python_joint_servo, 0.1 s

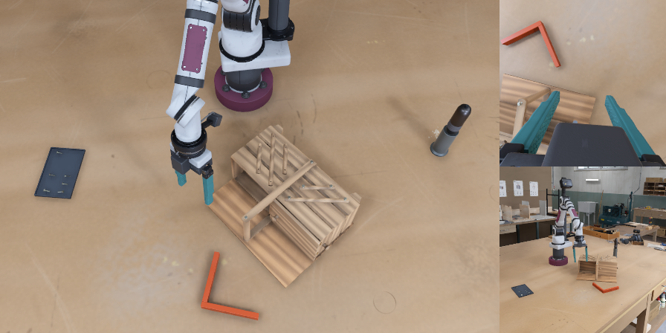R joints 21 22 105 -11 48 12, 401 -153 169, 18 -5 -98, -72 -69 -10, 70. Camera 879 -82 1090, -49 5 -87, 13 99 -1
arm.servo_j([0.374, 0.392, 1.839, -0.196, 0.831, 0.206])
arm.gripper.move(0.070)

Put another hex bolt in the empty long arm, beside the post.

arm.servo_j([0.493, 0.421, 1.792, -0.217, 0.875, 0.247])
